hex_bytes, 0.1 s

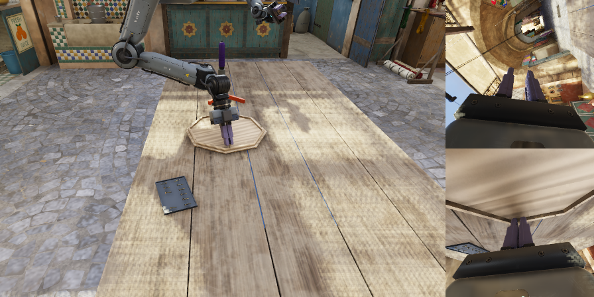R 26 559 920, 19 89 -41, 93 -4 35, 6. L 263 185 1434, 5 -21 -98, 60 79 -14, 27. Base. Camera 595, 0 54 84, 100 -1 0

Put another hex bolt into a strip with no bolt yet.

8067FF80D800800800FF7800800800800800800B7B800800800
